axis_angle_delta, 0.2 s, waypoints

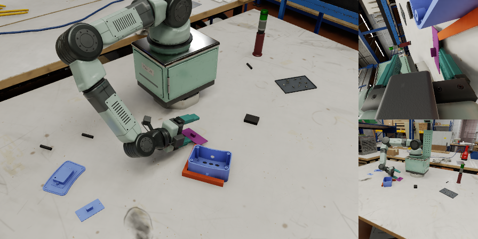R 241 -127 56, -6 96 -28, 2 -28 -96, 78. Camera 875 -688 816, -59 48 -65, 63 78 0

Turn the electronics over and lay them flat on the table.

position: 0.2 -0.9 -0.7; rotation: -0.95 -0.05 -0.32 6.3; gripper: 8.0
